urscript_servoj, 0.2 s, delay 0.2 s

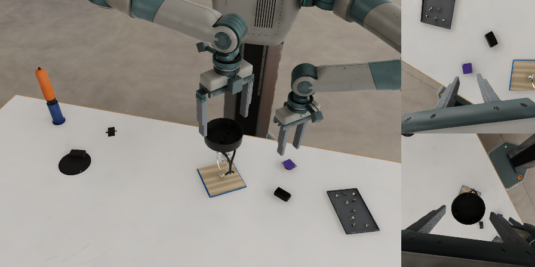R joints 106 16 -102 99 -76 80 32, 566 0 1003, 0 0 -100, -75 66 0, 128. L joints 86 45 -105 130 -104 78 130, 449 193 834, 0 0 -100, 68 -73 0, 51. Torso joints 687. Base. Camera 1274 125 1626, -71 -19 -68, -26 97 -1
servoj([1.8497, 0.2735, -1.7782, 1.7307, -1.3251, 1.4048, 0.5518]) # right
rq_move(0) # right
servoj([1.5010, 0.7787, -1.8340, 2.2657, -1.8150, 1.3634, 2.2673]) # left
rq_move(153) # left
set_torso([0.687])
set_base([0.000, 0.000, 0.0000])

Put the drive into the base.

servoj([1.8626, 0.2730, -1.7674, 1.7267, -1.3094, 1.4195, 0.5490]) # right
